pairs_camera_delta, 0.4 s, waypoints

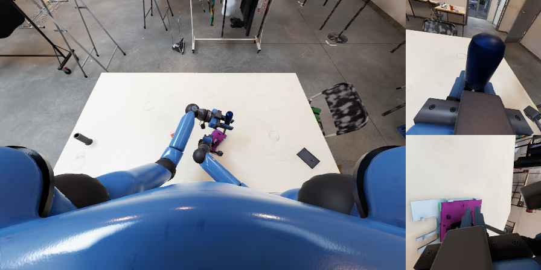R 47 16 848, 26 -38 89, 13 -90 -42, 8. L 154 -57 746, 93 30 23, -17 88 -45, 35. Base. Head 0 63. Camera 821, 0 -45 -89

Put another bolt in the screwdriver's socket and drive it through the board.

R: position x=+1 y=+10 z=+12 rotation rx=-0.9 ry=-2.6 rz=+4.0 grip=+1 | L: position x=+7 y=+12 z=+14 rotation rx=-0.1 ry=+0.0 rz=-0.1 grip=-35 | base forward=+0 left=+0 turn_left=+0.0 | head pan=+0.1 tilt=+0.0
